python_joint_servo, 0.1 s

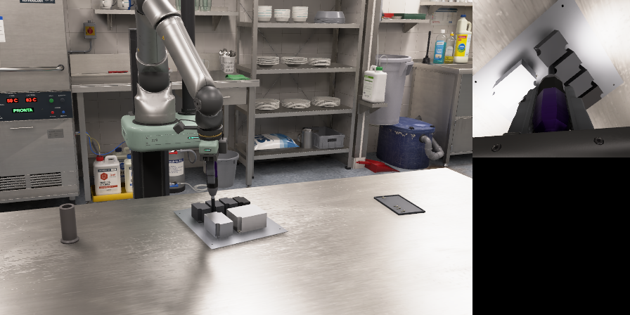R joints 14 42 27 106 -17 44 -45, 513 76 151, -13 8 -99, -90 40 16, 31. Torso joints 584. Base. Camera 1755 -285 595, -90 31 -29, 32 95 2
arm.servo_j([0.245, 0.740, 0.464, 1.847, -0.296, 0.762, -0.789])
arm.gripper.move(0.031)
torso.move(0.584)
base.move(0.000, 0.000, 0.000)

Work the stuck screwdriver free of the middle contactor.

arm.servo_j([0.249, 0.760, 0.462, 1.819, -0.285, 0.793, -0.789])
arm.gripper.move(0.000)
